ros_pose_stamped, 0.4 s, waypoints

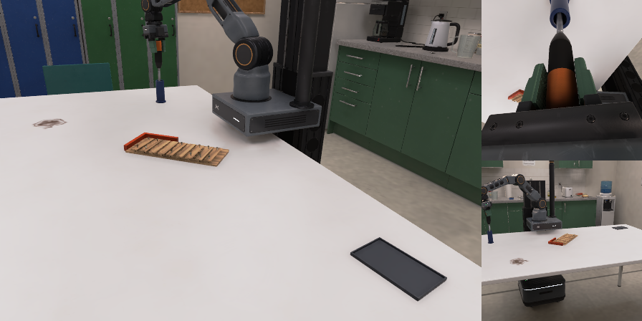R 289 -473 241, -4 15 -99, -96 -29 -1, 33. Base. Camera 726 1208 469, -42 -81 -41, -89 45 3
pose: {position: {x: 0.2893, y: -0.4730, z: 0.2413}, orientation: {x: -0.802, y: 0.593, z: 0.062, w: 0.049}}
gripper: {position: 0.0331}
base: {forward: 0.0000, left: 0.0000, turn_left: 0.000}

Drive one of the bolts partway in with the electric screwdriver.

pose: {position: {x: 0.2890, y: -0.4701, z: 0.3020}, orientation: {x: -0.804, y: 0.589, z: 0.062, w: 0.049}}
gripper: {position: 0.0001}
